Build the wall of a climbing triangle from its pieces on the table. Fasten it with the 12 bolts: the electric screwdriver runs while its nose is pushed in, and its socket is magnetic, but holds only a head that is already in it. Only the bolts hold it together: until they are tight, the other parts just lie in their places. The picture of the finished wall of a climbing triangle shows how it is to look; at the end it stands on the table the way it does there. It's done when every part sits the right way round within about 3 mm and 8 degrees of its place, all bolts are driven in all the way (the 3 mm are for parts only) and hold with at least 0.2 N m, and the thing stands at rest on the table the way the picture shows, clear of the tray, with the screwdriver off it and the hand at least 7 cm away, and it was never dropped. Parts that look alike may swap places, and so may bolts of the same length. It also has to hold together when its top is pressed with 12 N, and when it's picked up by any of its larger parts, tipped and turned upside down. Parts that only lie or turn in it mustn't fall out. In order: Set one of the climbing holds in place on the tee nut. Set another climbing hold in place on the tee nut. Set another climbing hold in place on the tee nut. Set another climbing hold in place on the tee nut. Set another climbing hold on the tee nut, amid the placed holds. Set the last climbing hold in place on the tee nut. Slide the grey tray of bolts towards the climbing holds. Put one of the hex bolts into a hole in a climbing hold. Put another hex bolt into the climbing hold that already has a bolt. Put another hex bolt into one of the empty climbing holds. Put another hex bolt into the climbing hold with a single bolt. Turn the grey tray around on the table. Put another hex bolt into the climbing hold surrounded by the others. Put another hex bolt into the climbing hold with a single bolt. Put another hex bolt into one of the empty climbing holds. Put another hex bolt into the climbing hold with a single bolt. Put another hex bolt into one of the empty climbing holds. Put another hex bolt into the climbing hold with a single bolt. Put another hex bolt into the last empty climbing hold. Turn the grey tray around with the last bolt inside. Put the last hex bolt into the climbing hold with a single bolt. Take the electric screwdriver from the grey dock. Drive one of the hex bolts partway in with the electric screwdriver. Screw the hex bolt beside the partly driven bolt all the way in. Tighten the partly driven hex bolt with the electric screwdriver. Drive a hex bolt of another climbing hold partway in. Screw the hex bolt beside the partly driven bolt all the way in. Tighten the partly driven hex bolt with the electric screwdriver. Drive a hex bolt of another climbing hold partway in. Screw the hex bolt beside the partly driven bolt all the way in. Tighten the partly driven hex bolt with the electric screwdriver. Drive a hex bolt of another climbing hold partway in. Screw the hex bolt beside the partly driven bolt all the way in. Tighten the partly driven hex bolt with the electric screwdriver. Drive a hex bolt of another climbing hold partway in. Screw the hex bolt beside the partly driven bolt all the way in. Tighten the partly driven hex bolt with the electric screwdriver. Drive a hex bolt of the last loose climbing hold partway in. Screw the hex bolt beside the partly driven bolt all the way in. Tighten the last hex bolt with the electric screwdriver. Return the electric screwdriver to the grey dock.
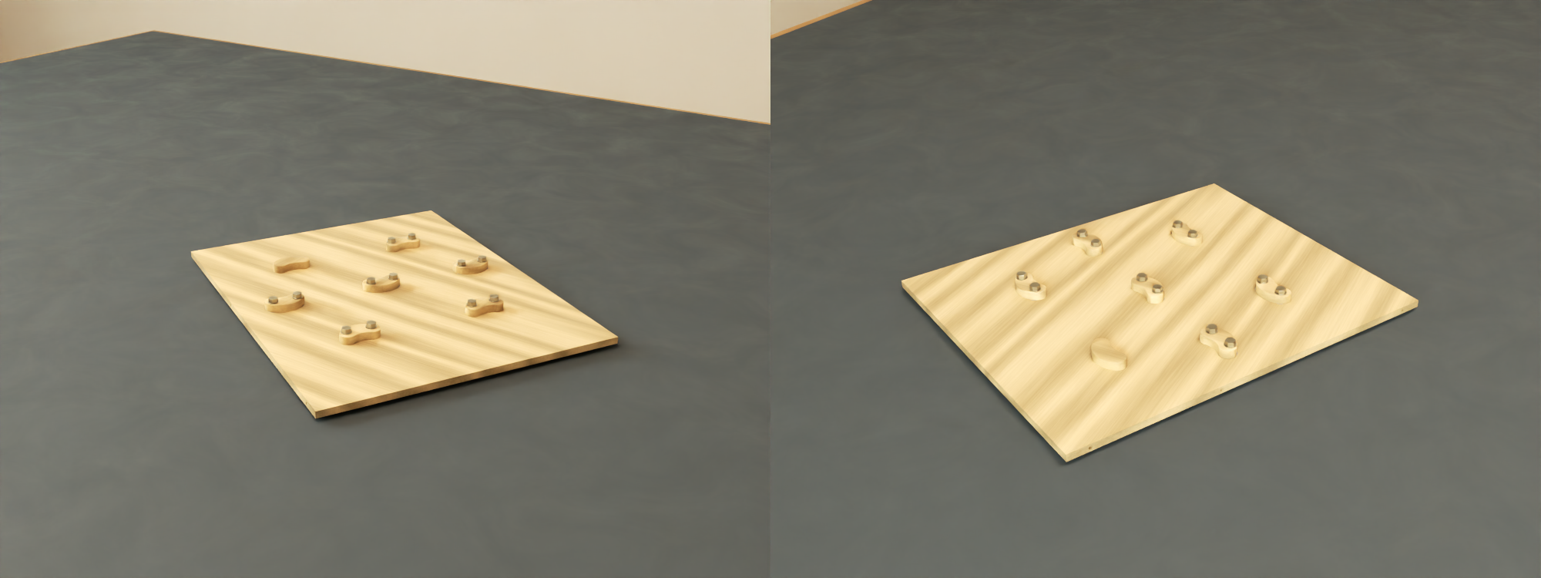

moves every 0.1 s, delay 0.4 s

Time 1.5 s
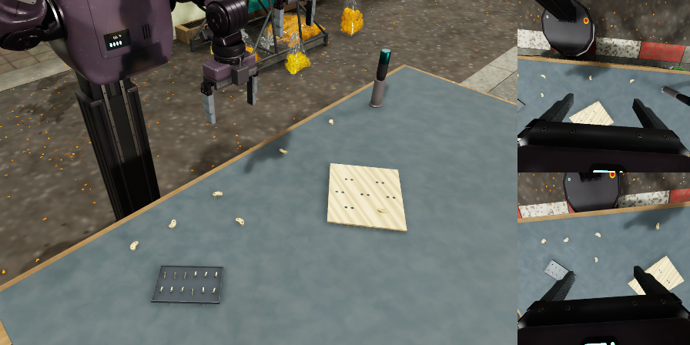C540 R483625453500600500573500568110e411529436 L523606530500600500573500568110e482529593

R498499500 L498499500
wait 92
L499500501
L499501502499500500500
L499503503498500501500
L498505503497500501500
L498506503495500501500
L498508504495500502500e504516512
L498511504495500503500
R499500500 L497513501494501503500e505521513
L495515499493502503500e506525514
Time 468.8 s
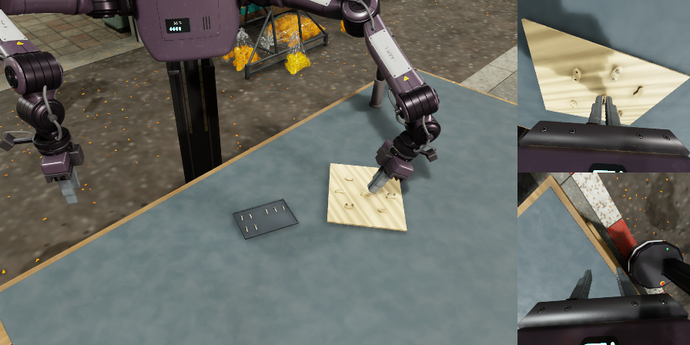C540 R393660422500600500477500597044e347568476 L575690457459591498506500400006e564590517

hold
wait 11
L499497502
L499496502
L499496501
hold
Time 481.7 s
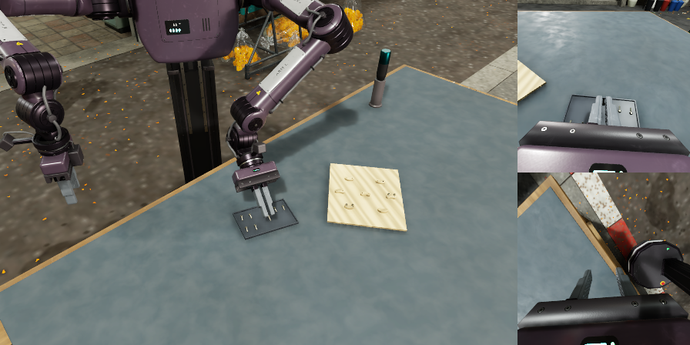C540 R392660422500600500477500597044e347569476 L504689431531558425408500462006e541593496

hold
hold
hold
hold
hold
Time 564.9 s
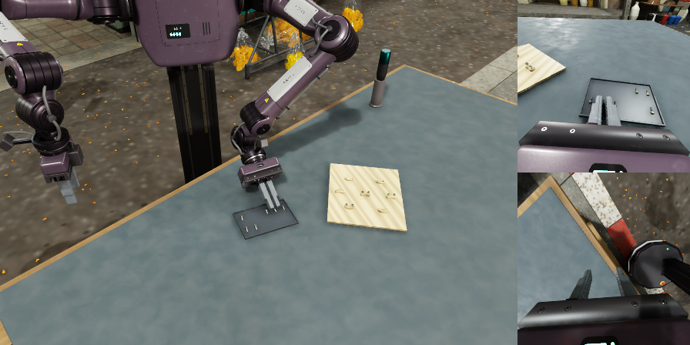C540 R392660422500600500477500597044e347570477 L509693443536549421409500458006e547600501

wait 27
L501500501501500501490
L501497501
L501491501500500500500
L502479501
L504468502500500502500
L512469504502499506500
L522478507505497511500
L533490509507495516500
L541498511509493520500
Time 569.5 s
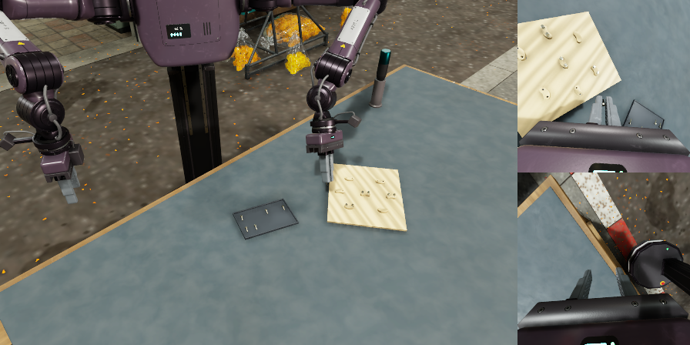C540 R393660422500600500477500597044e347571477 L547680456507587452438466430006e577587549

L541499515517488514500
L538499514517488513500
L533502512516490511500
L526507510513492508500
L517510508508494505500
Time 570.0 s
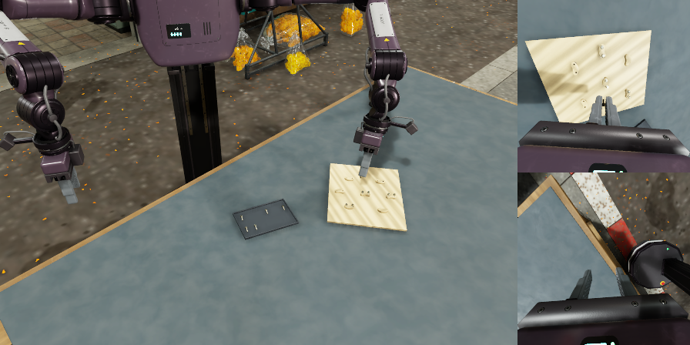C540 R393660422500600500477500597044e347571477 L573681464481597482470477407006e576585544

L508510504504497502500
L502508503
hold
hold
hold
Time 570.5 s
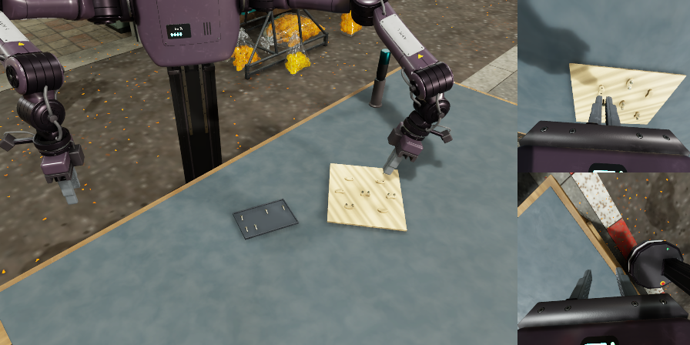C540 R393660422500600500477500597044e347571477 L587683469467594499488495401006e571588528

hold
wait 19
L499501501
L499504501
L499507501
L500508500
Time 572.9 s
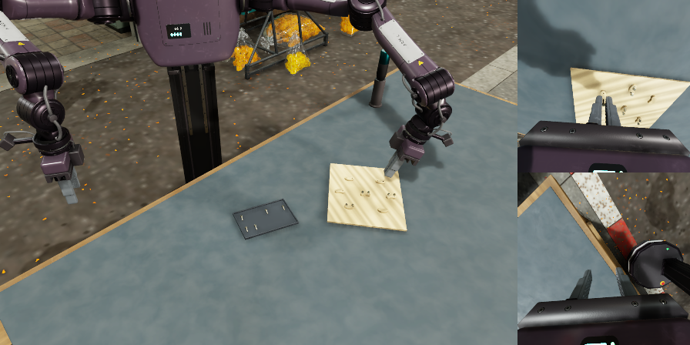C540 R393660422500600500477500597044e347571477 L588686470467594500488496401006e569589526

L500507501
L499504502
L499502501
L499502501
hold
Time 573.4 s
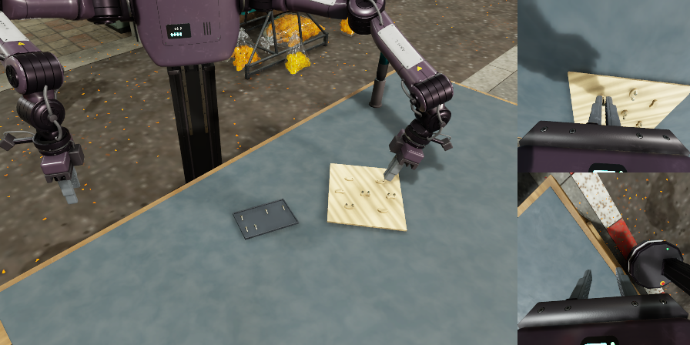C540 R393660422500600500477500597044e347571477 L589689469467594501488496401006e569591524

hold
hold
hold
hold
hold
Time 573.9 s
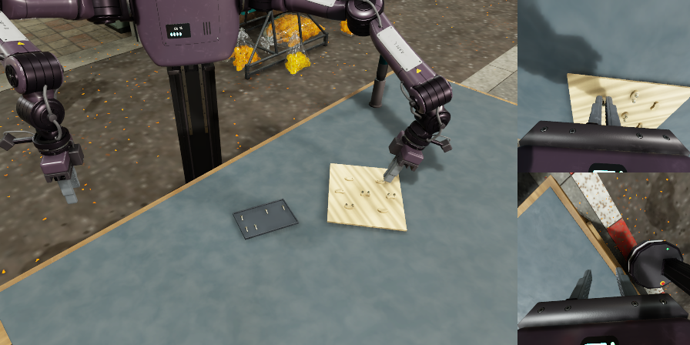C540 R393660422500600500477500597044e347571477 L589690469466594500488496401006e568592523

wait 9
L499501502
L499499502
hold
L498499502
L498500501
L499501501
L499501501
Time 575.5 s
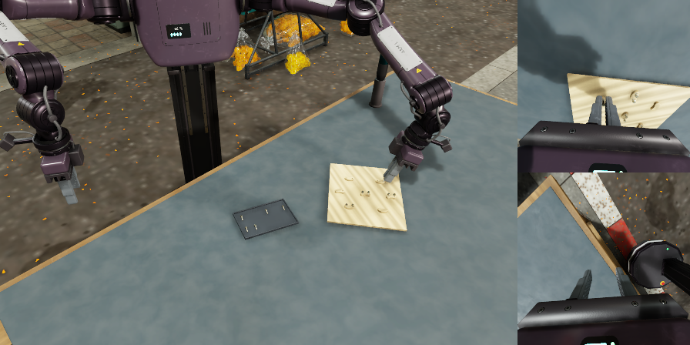C540 R393660422500600500477500597044e347571477 L589690469467594500488496401006e568592524

L499501501
hold
hold
L498499502
hold
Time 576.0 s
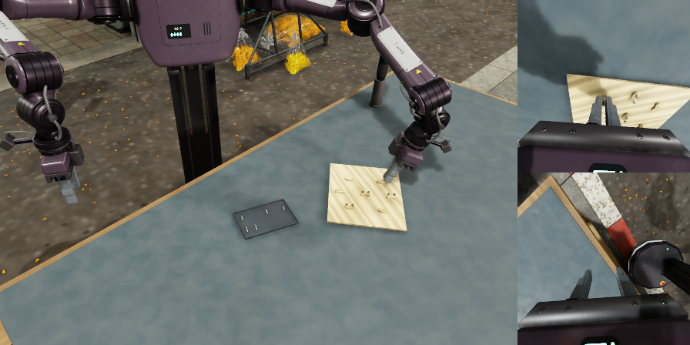C540 R393660422500600500477500597044e347571477 L588691469467594500488496401006e568592524

hold
L499499501
hold
hold
hold
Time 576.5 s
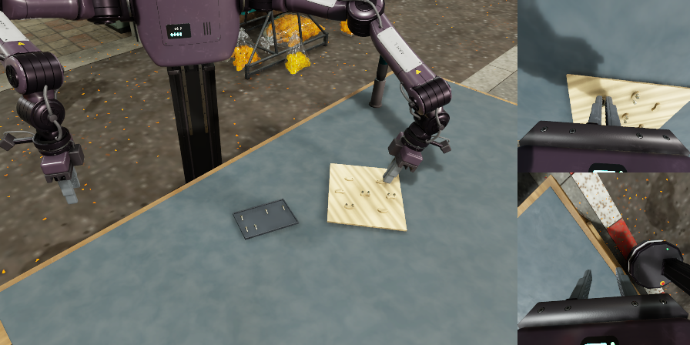C540 R393660422500600500477500597044e347571477 L588691469467594500488496401006e568592524

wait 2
L499500502
L499501502
L499501501
L499501500
L499502501
L499502501
hold
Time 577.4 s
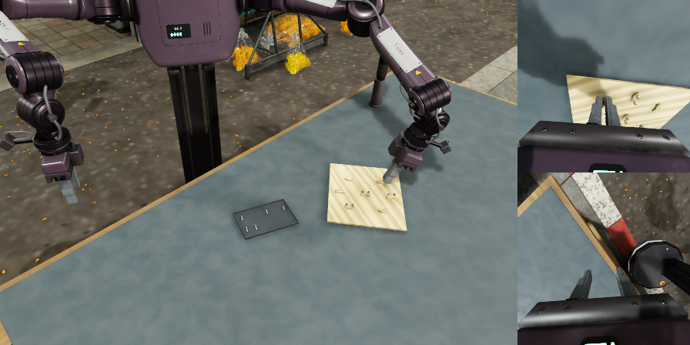C540 R393660422500600500477500597044e347571477 L588692470467594500488496401006e568593524

hold
hold
hold
hold
hold
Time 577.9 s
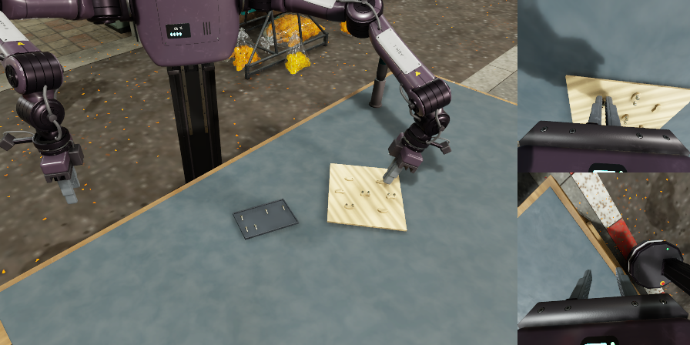C540 R393660422500600500477500597044e347571477 L588692469466594500488496401006e568593523

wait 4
L499501501
hold
L499500502
hold
L499501502
hold
L498502501
hold
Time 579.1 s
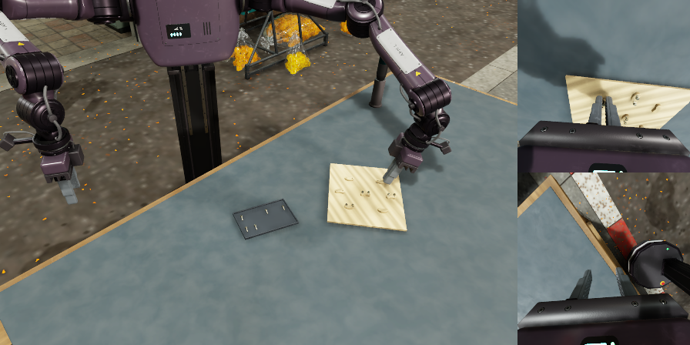C540 R393660422500600500477500597044e347571477 L588692469466594500488496401006e568593523

hold
hold
hold
L499502502
hold
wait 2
